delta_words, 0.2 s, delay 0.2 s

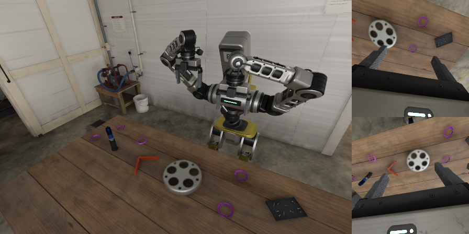R 42 331 829, 0 100 0, 83 0 -55, 110. L 213 394 652, 0 100 0, 86 0 -51, 107. Base. Camera 854, -4 54 84, 100 7 0

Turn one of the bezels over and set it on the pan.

R right 0 L left 7 down 88 near 31 ccw 5 close 7 B500500500
